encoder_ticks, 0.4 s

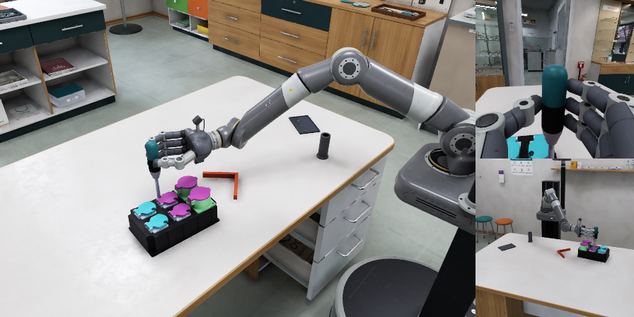R joints -23 60 17 74 107 56 -77, 702 629 236, 31 95 0, 95 -31 0, 30, tips 0 -29 175, 30 24 178, 0 24 178, -30 24 178. Torso joints 679. Base. Camera -129 1197 915, 55 -61 -57, -74 -67 1
1787,2727,2242,2893,3269,2682,1171,30,0,-29,175,30,24,178,0,24,178,-30,24,178,679,0,0,2048

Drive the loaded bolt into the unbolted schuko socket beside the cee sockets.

1787,2731,2241,2890,3267,2683,1172,15,0,-4,166,30,10,173,0,10,173,-30,11,174,679,0,0,2048
